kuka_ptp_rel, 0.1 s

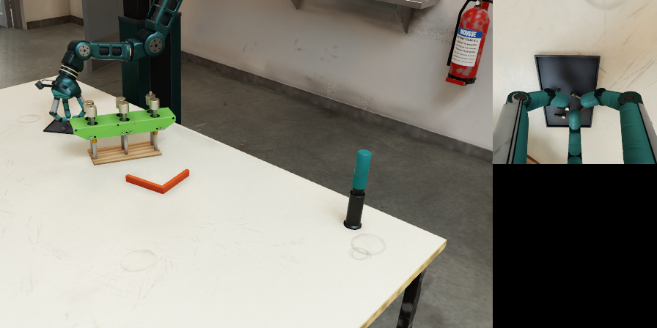R joints 100 21 78 12 -61 162, 11 -484 783, 0 0 -100, -9 100 0, 21, tips 0 -19 137, 16 9 137, -16 9 137. Torso joints 675. Base. Camera 1596 -1465 1572, -56 69 -46, 76 65 5

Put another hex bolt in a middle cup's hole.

PTP_REL {A1 0.02, A2 -0.34, A3 -0.36, A4 -0.07, A5 1.15, A6 0.32}
GRIP(20.3)
